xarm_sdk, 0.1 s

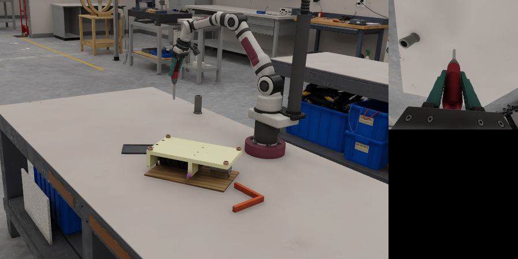R 113 -542 244, 11 -32 -94, 95 30 1, 33. Camera 1306 1280 699, -56 -77 -32, -81 58 4
arm.set_servo_cartesian([113.4, -542.5, 244.4, 179.2, 19.6, 107.5])
arm.set_gripper_position(353)

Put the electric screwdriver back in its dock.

arm.set_servo_cartesian([64.9, -563.7, 246.4, 179.7, 20.0, 106.8])
arm.set_gripper_position(1)
